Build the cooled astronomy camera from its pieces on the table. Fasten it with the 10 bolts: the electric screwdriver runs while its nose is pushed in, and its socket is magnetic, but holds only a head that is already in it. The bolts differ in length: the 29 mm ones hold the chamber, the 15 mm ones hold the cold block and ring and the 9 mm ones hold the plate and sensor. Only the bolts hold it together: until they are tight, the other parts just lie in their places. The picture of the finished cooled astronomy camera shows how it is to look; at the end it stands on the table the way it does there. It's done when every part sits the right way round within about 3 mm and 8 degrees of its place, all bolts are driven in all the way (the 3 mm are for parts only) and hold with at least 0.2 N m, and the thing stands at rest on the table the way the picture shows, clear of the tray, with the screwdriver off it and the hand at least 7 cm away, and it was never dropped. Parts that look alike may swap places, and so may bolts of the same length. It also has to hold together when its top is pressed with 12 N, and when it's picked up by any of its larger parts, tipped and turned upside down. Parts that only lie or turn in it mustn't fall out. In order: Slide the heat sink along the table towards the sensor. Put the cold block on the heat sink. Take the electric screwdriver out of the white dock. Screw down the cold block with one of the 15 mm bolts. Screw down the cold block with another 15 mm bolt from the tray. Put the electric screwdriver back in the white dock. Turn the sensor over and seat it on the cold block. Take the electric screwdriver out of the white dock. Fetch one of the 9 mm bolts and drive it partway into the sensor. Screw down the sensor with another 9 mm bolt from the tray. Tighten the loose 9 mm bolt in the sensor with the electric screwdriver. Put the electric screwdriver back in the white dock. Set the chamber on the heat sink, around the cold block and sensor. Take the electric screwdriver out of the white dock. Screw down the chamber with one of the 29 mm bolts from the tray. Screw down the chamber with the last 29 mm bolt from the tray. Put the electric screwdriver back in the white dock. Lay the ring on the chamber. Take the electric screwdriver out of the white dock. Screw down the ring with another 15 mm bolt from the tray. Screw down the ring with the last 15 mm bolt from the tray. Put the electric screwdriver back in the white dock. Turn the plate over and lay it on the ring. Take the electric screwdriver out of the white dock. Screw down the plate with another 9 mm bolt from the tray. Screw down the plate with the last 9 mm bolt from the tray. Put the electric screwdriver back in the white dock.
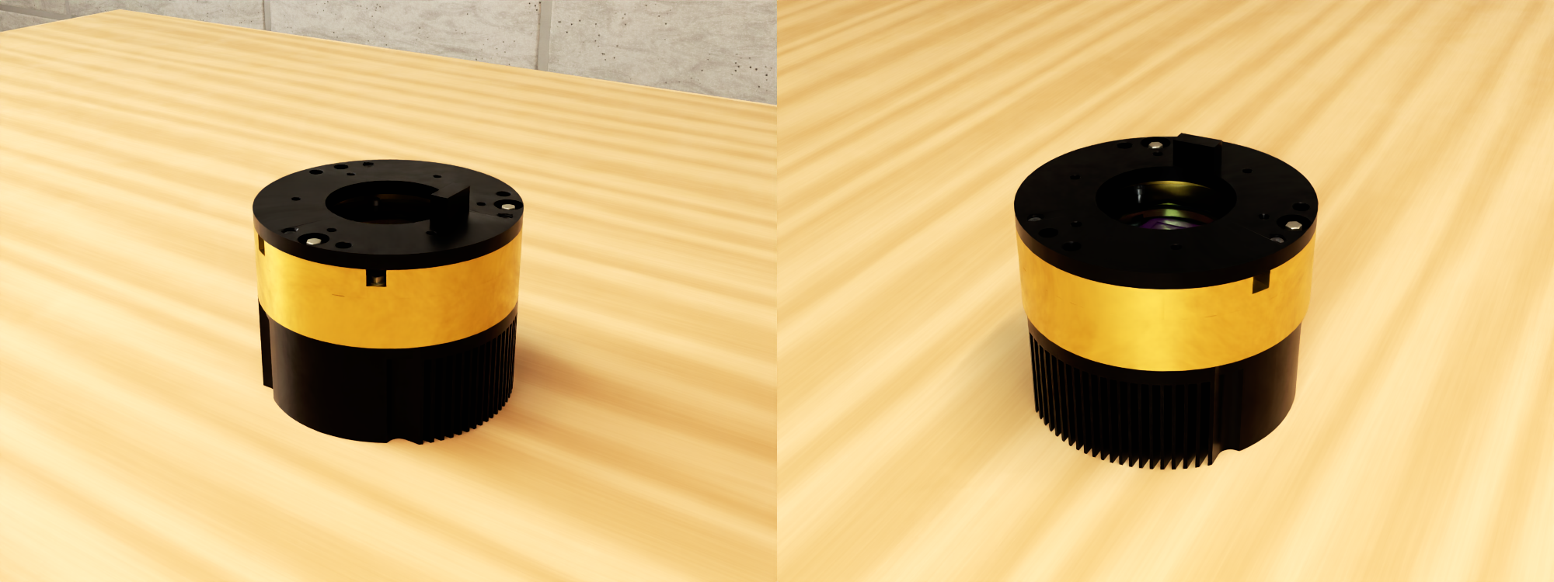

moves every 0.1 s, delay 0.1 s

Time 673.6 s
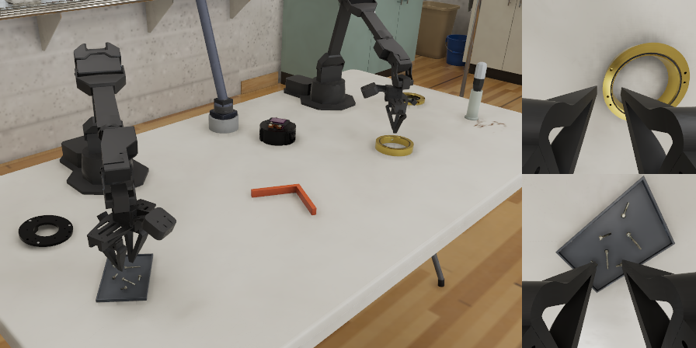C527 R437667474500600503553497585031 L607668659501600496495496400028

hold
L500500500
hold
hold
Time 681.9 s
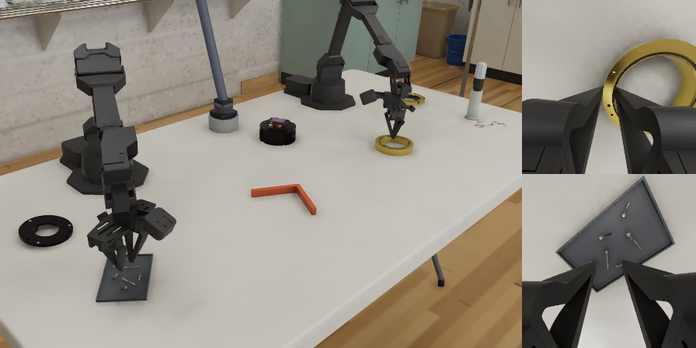C527 R437667474500600503553497585031 L607673660500600497494497400014

L479451479493523497500
L467447474493536497500
L456447472493548496500
L446449471494556496500
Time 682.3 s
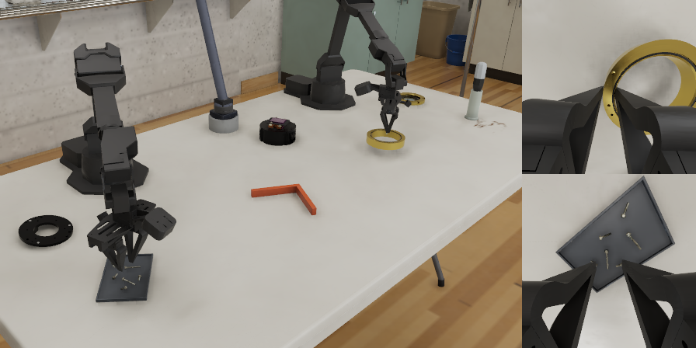C527 R437667474500600503553497585031 L600666656500600497467497406014

L440450473494560496500
L436452477494561496500
L433453481493562497500
L432453485493562497500
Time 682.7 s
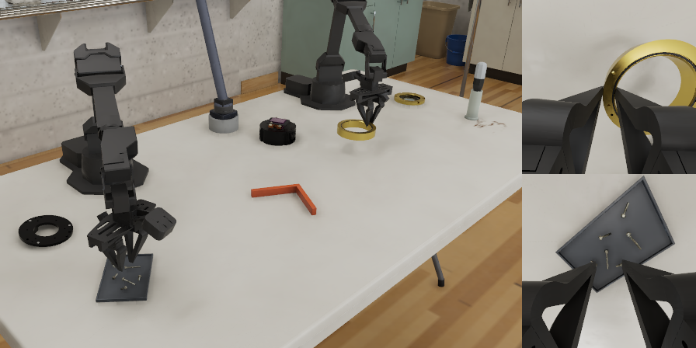C527 R437667474500600503553497585031 L582658649499600497416498446014

L430455488494563498500
L427463492495565498500
L425472496497567499500
L425479501497566499500
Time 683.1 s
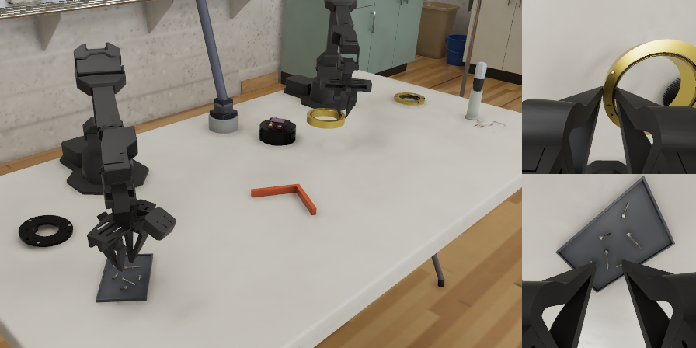C527 R437667474500600503553497585031 L561651647499600498401499514014

L426485505497564499500
L427490509497563499500
L427494512497562500500
L428496516497562500500
